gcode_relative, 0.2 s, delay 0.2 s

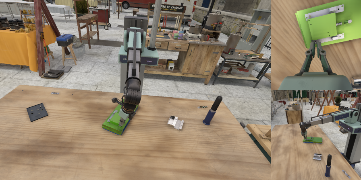R 719 -38 65, -15 -21 -97, -85 53 1, 6. Base. Camera 1270 -1 686, -82 3 -57, -1 100 8

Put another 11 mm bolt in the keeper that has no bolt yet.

G91 G1 X0.0 Y0.5 Z0.2 A0.0 B0.0 C0.0 S0.1
